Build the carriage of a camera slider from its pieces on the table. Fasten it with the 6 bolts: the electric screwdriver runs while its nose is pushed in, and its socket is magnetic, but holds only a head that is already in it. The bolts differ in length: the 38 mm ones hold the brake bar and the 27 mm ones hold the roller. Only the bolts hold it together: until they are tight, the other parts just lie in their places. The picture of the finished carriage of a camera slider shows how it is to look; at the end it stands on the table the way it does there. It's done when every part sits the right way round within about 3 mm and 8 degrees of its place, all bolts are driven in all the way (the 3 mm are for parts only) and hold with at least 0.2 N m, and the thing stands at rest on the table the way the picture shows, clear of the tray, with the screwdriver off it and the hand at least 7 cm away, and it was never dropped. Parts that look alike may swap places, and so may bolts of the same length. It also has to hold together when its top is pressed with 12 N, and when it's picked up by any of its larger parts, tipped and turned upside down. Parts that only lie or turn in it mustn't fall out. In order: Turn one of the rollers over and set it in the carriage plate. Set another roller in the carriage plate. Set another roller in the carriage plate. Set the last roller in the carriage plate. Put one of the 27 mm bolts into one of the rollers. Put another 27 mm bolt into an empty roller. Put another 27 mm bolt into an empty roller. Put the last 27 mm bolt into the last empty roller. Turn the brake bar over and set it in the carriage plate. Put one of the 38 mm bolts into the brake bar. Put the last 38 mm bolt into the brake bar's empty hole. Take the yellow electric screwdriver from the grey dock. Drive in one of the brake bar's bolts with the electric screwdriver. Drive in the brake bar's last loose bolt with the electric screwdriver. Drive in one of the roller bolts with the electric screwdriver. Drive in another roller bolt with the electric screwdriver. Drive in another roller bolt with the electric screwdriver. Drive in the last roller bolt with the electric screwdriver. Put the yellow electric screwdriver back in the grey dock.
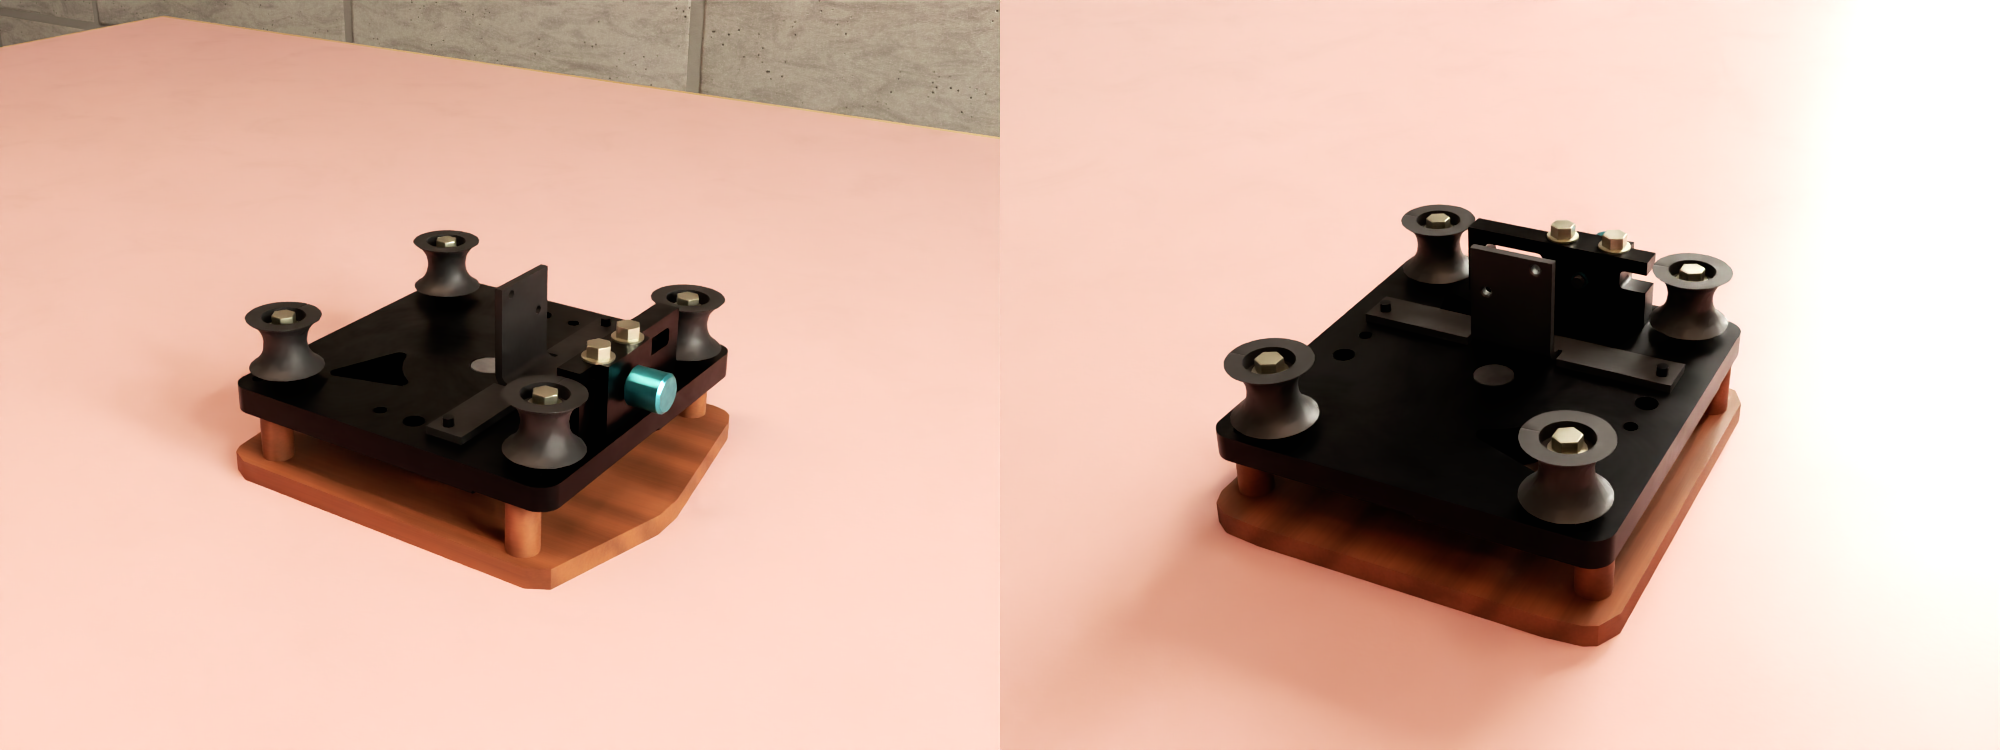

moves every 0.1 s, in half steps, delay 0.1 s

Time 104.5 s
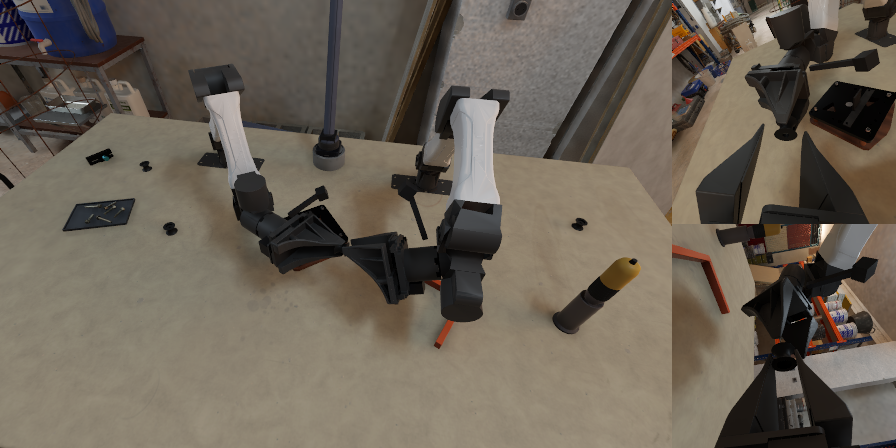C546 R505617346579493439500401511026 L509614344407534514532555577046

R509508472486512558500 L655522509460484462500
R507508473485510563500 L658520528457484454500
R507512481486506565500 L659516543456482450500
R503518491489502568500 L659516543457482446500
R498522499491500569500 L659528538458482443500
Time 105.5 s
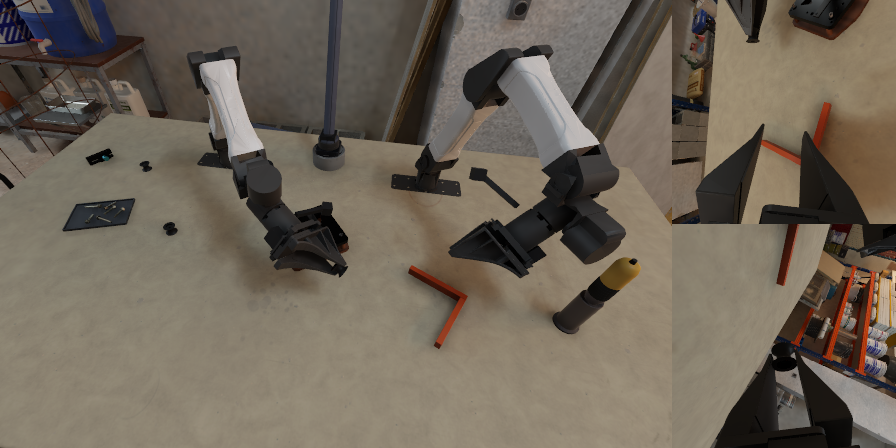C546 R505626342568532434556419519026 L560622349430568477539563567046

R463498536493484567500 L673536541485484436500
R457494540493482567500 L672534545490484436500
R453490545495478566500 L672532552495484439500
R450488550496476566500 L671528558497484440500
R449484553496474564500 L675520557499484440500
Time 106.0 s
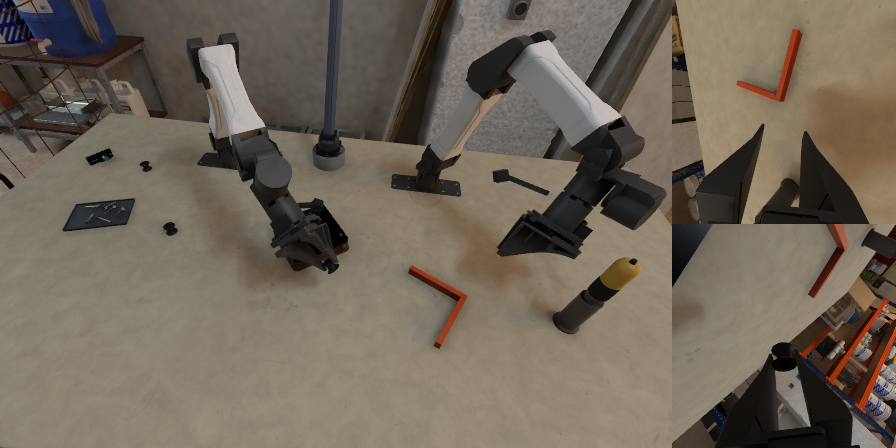C546 R500629346559552438577442525026 L587628354457583464548555568046

R446478558498472563500 L679510556500482437500
R443474561498470563500 L682512559503482441500
R440470564500468563500 L681520563508484443500
R438464564499468561500 L681524568511484447500
R434462565501466558500 L680522572514484450500
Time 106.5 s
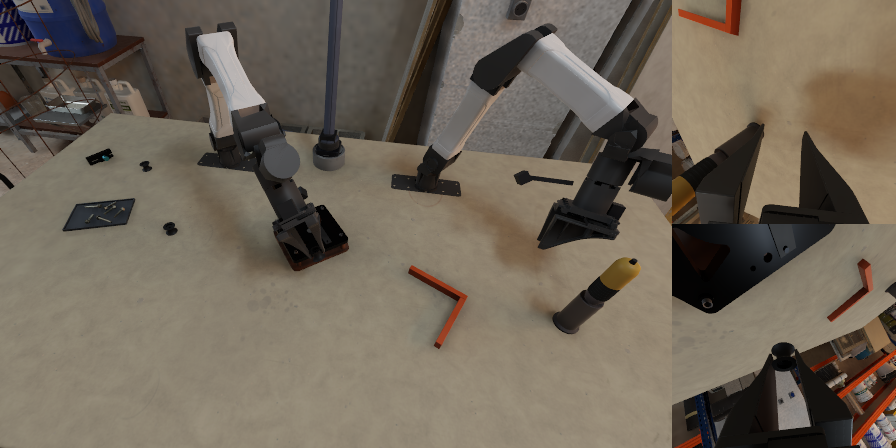C546 R493629353548569446587468536026 L613632364484591463552540575046

R435458561499466554500 L675524576517484453503
R441452553496468549500 L670526581522482456500
R449464546496470543500 L663526587523482458495
R457486544498474534500 L657522595525482459500
R465506537498480528500 L654516598524482462500
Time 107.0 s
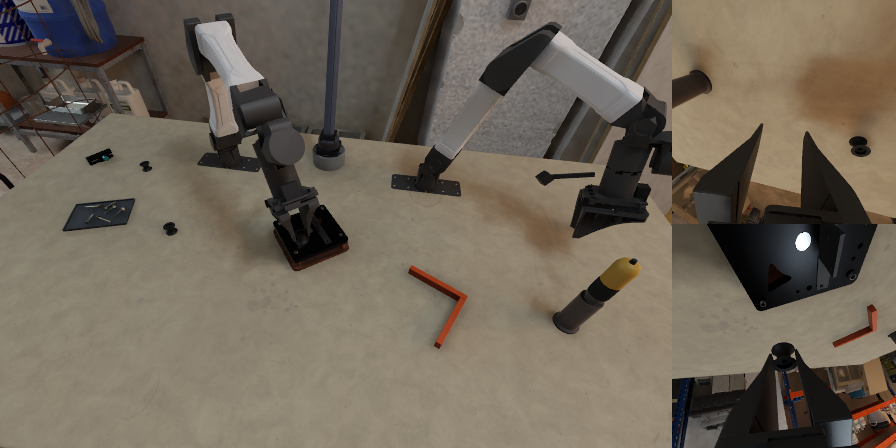C546 R485626361536581453586490550026 L638635376509595470550522584044

R473518529499486519500 L650514598523482464500
R478524523 L632524593522482468500
L602542585521486479500
L567556570517490489500
L538562549515494495500
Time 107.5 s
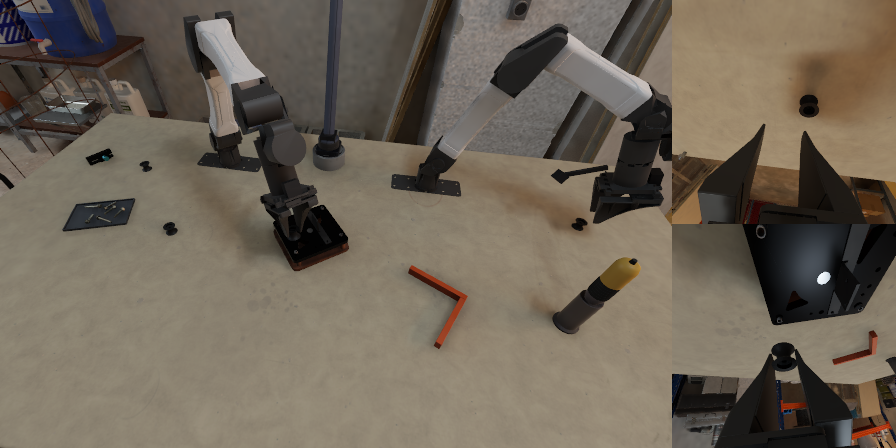C546 R481630366530585457583499556026 L659638392528594482542505591044

L517558530511498501500
hold
hold
hold
hold
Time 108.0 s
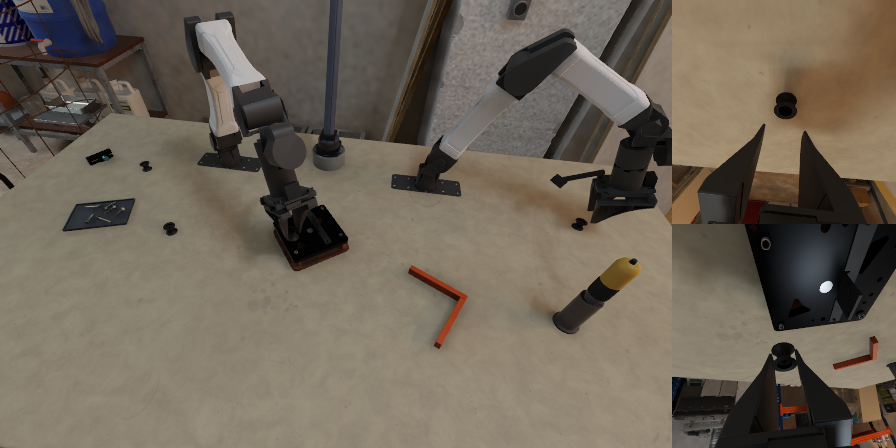C546 R480631366530586458582499557026 L663644397530595488539500592044

hold
hold
hold
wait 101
R503496495493498498500 L499516502502500499500
R507518488496496495500 L496514495500500494500
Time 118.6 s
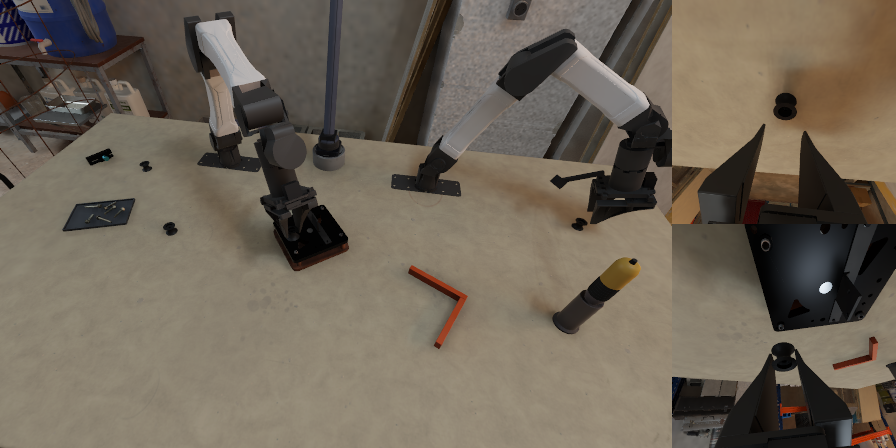C546 R480631366530586458582499557026 L664644397530595488539500592044

R508538485498496494500 L491516490497500490500
R505554488500496494500 L485524492
R502562493503496495500 L482530495498498492500
R497564497505496496500 L486536496501498496500
R495558497 L493536496501498498500
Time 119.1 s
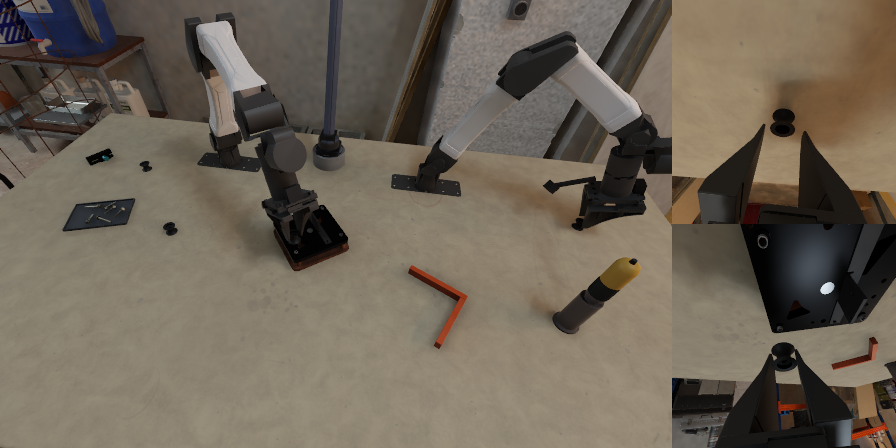C546 R481633366532585457582498558026 L661649397529595488540499592044

R495544497 L499528496
hold
R501522496
R501520496502498499500
hold
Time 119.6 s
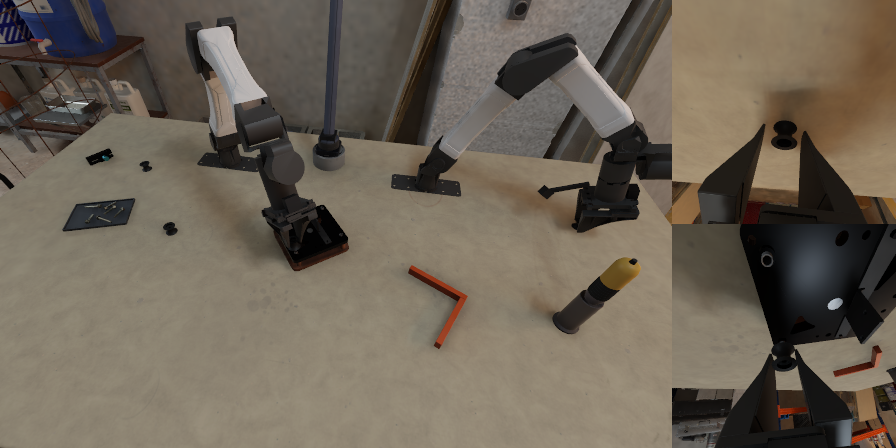C546 R480638366532585459581497558026 L660652397530595488540499592044

hold
hold
hold
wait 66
L496514501502500501460
R499522498502498501500 L496514501502500501460
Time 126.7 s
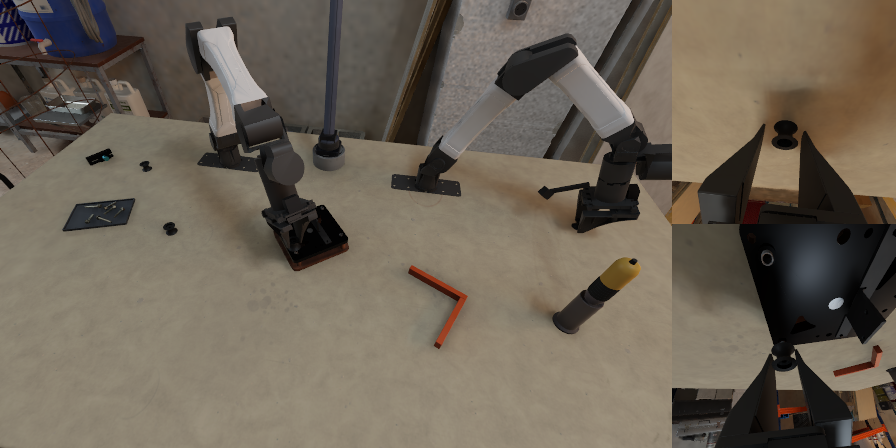C546 R480639366533585459581497558026 L660652397530595488540499592044

R499526498 L496514501502500501460
R499530498
R499532498
R500536500503498503500
R498538501
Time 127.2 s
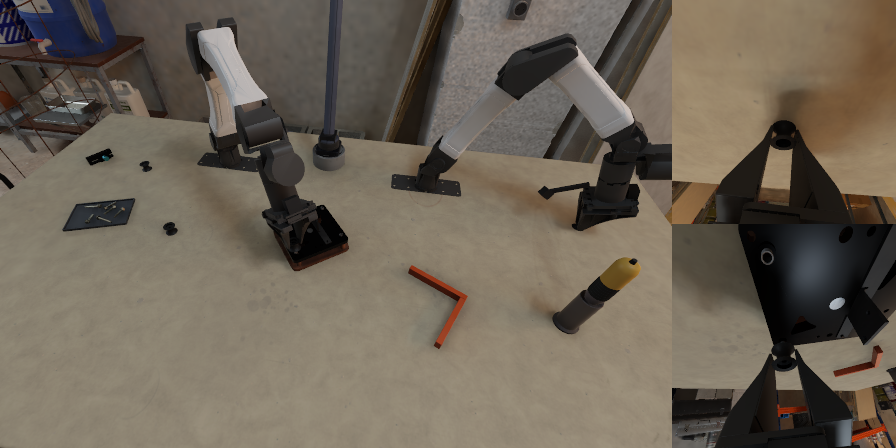C546 R480639365533585459581497558026 L660652397530595488540499592026

R497540503
R499536502
R503522495502500501500
R507512488500500500500
hold
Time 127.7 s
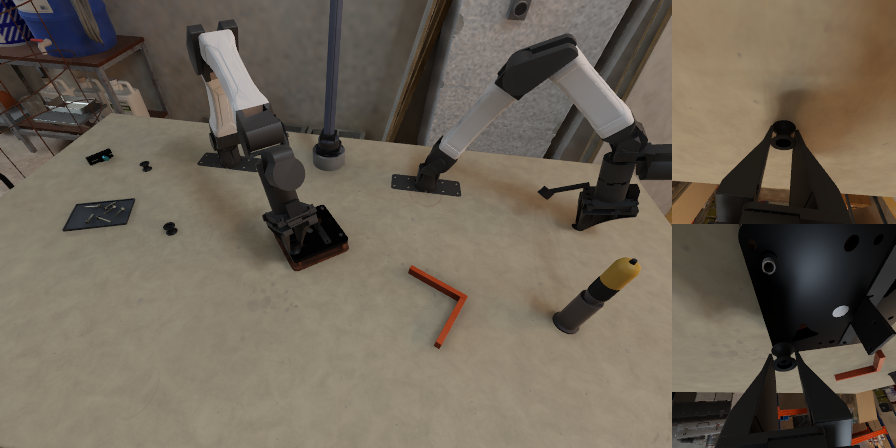C546 R480641366532585459581497558026 L660652397530595488540499592026

R509510487502502499500
hold
R507512488504502501500
R505514490512502505500
R504516493519502509500
R501514496525502514500
R501512498528502517500
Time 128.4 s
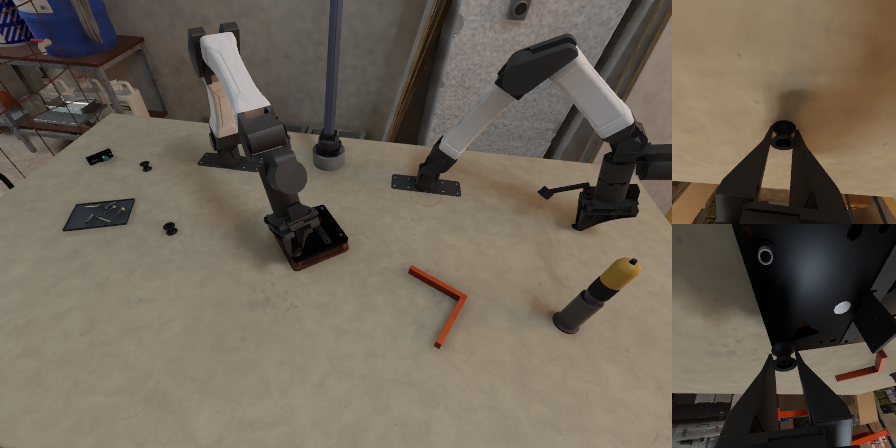C546 R481642364531587461581497558026 L660652397530595488540499592026

R501512498528500517500
R501512498525500515500
hold
R499510498
hold
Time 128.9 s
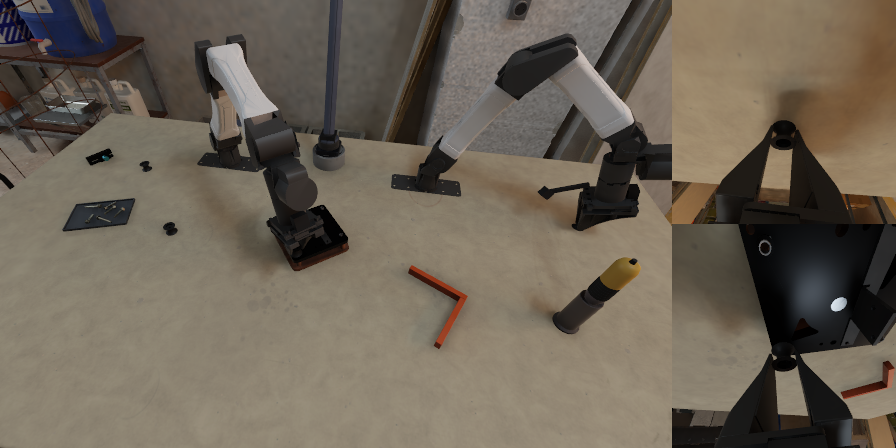C546 R481642364524593473582495558026 L660652397530595488540499592026

hold
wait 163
R501506498 L496500499
R501500498500500500500 L495470497499500502500
R501494498498500499515 L491438490498502501500
R501494498498500499512 L483412470496510499500
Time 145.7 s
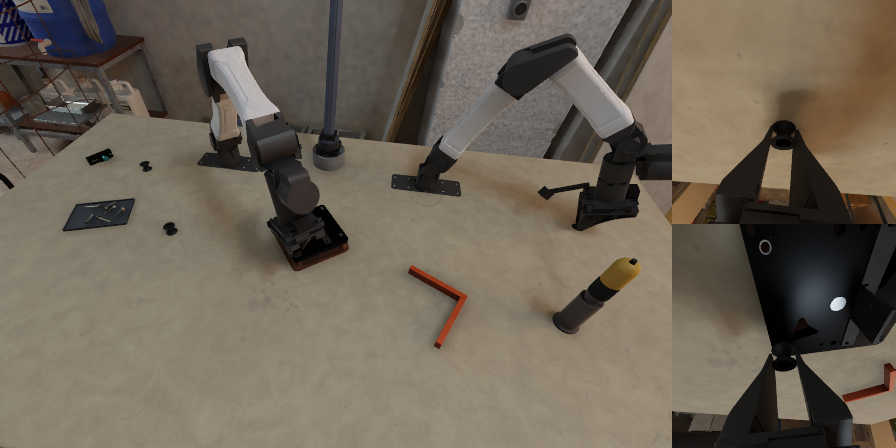C546 R481642364523594475582495558026 L660652397531595488540498592026

R500494500499500498500 L469398445494518495500
R495496506502500501500 L441406419494532493500
R495486510 L408424402494542495500
R497460509 L385442394496548499500
R492432502498504499500 L371458396498552501500
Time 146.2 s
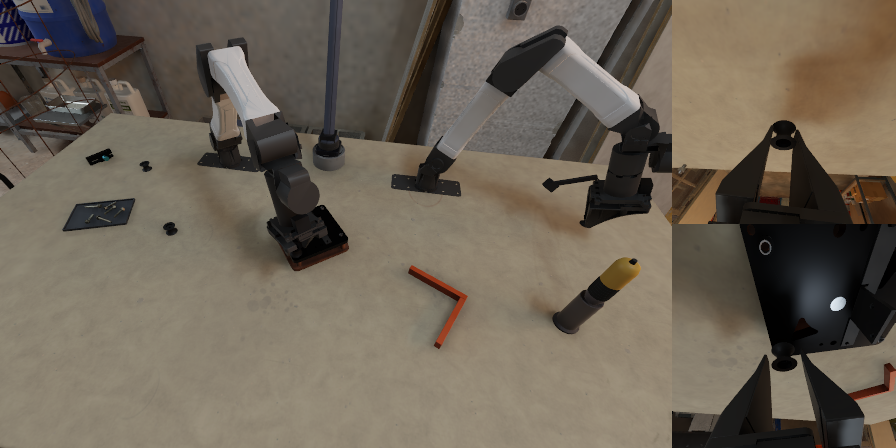C546 R481642364523594475582495558038 L654641387531594484550499587026

R475410486493510498500 L360468406499552502500
R451402469489518497500 L354472414499552502500
R413418465491528498500 L354468422499552502500
R370438463494538500500 L355466426498552501500
R341452463496544501500 L351466432498552499500
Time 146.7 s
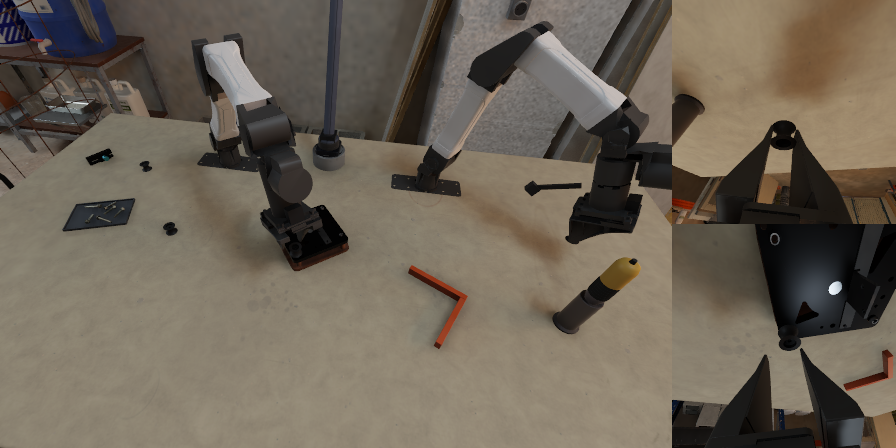C546 R477634362522594473584496554038 L633636370525593474573500569026

R326464470496546501500 L346470439498554499500
R323476486499548502500 L342472444498554499500
R324482498499546502500 L342476453498554501500
R326480503499546502500 L343478457498554501500
R329476507496546501504 L344476460496554499500
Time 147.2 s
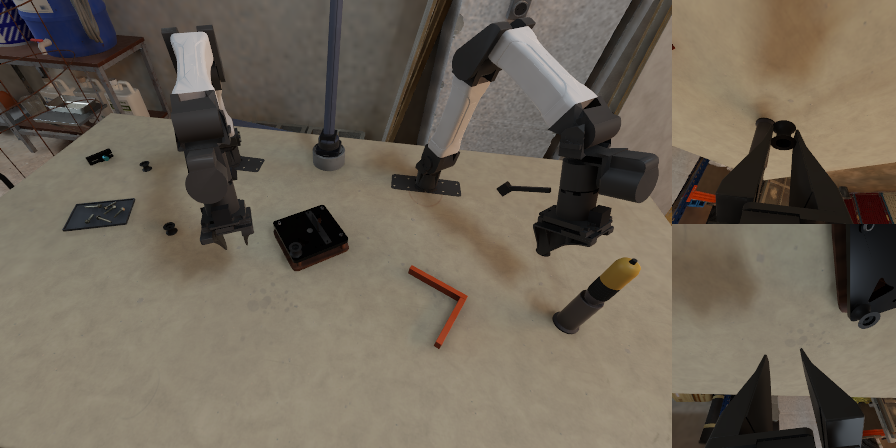C546 R449630357514594468595496530038 L608632357517592466590500544026

R328474511494548502500 L343470457491556498500
R330474519492548502500 L342464459489556499500
R334476530492548502497 L340464466489556499500
R337480540494548502500 L337466477489556499500
R341482547494548502500 L335466486489556499500
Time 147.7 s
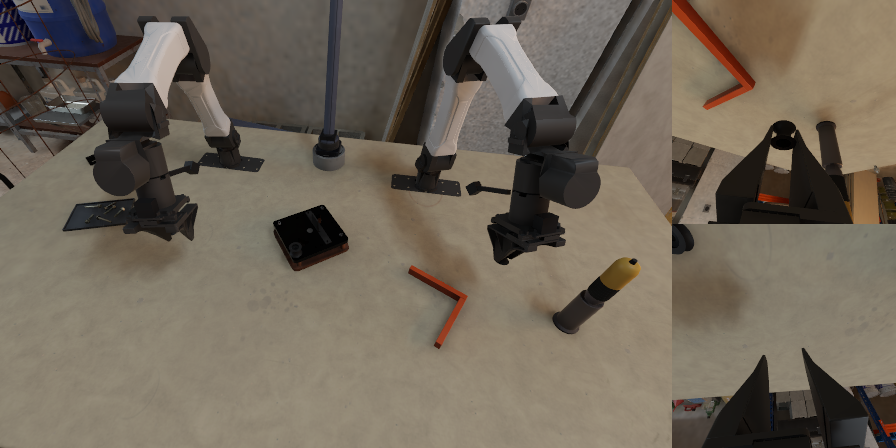C546 R420628360505594466600497505039 L582629349505591459599500514026

R344484557495550504500 L333468493490556501500
R348486566495550504500 L332476497492556500500
R356486576495552504500 L333484499494556500500
R362486584495552504500 L334484501492554502500
R367484593495552504505 L334482503492554502500
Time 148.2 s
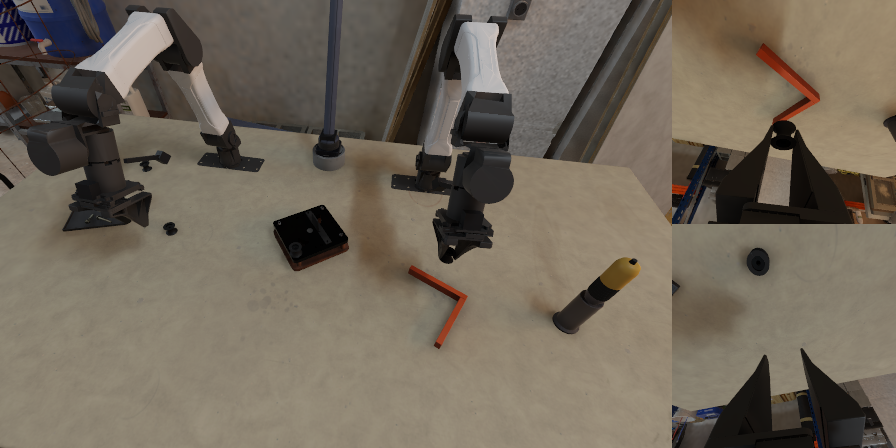C546 R395627370495594466597497477039 L553627349492590458598501482026

R372486602495554506500 L336484509492552502500
R377490612495554506500 L336490515492552502500
R383494620497554505500 L335494526494552502500
R392496628497556505500 L333496535492552502500
R402498633497556505500 L335496540492550502500
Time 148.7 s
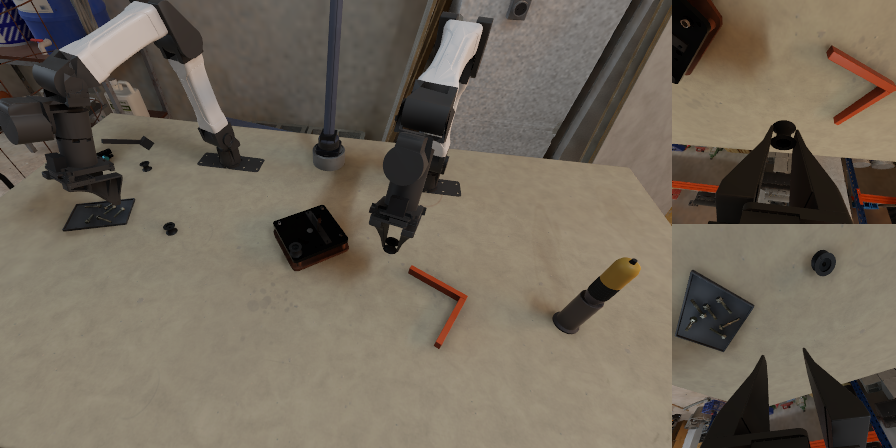C546 R373626388484594469586498449044 L526625353478589460589501453026

R412498641497558505503 L336494546493550504500
R425500647497558505500 L338496552493548504500
R436502652498560507496 L341498555493548504500
R449506653500560506500 L345500562493548504500
R460510654500560506500 L348504570493546504500
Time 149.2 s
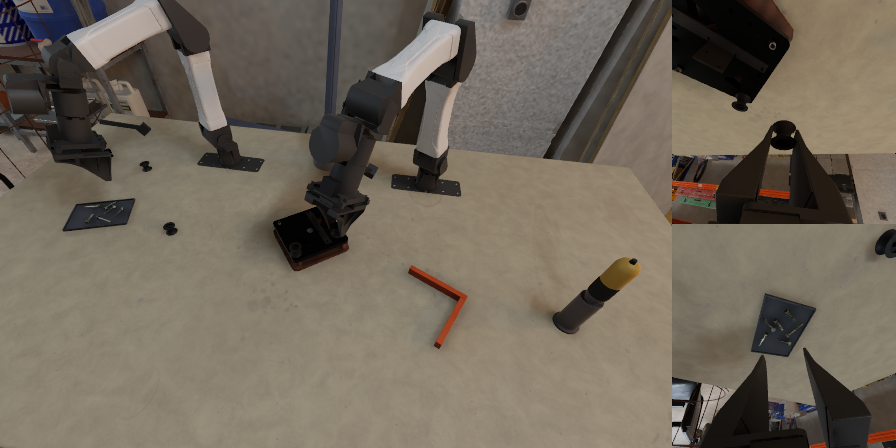C546 R359627411475594476565498424043 L500625363466588467572501431026

R470514653502560506500 L354504577493546504500
R478516650500562506500 L357504582493544506500
R482516645500560506500 L362502584492542509500
R489518633498556509500 L378510580492538509500
R494526614500548508500 L406534569495532504500
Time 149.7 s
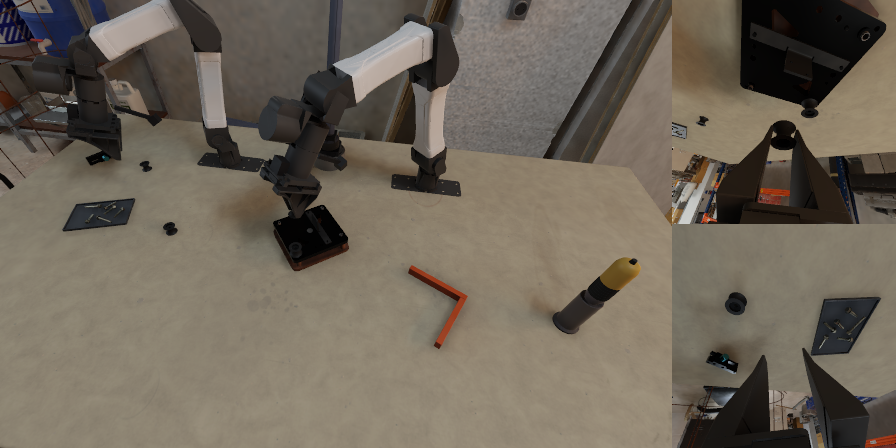C546 R355630437468594487536499407043 L477626378457587475552501414026

R501536589502538506500 L439556555498524499500
R507544560502526501500 L468566534501514496500
R508546535501514498500 L489564518502508493500
R503534518502508499500 L501556510
L503542503
